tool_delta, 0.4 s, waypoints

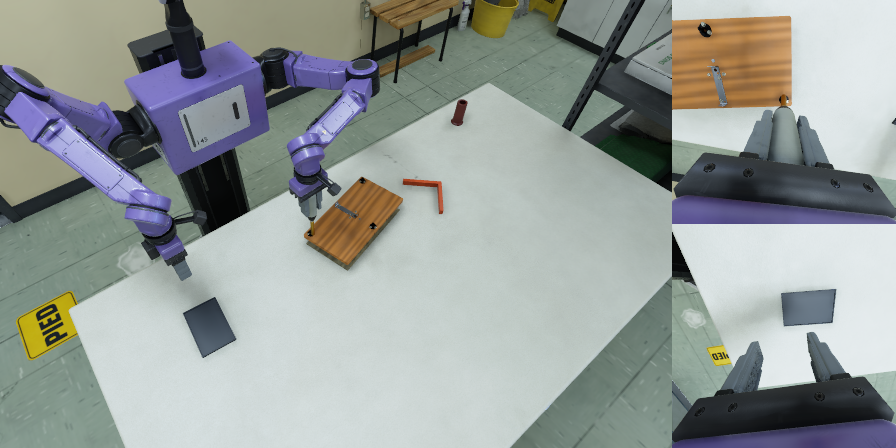R -376 867 540, 0 100 -1, 62 0 -78, 60. L -65 905 751, 2 100 -1, -76 1 -65, 32. Base. Camera 1088, 0 79 61, 100 0 0

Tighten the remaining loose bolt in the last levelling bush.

R500501500 L500500504500500500468 B500500500
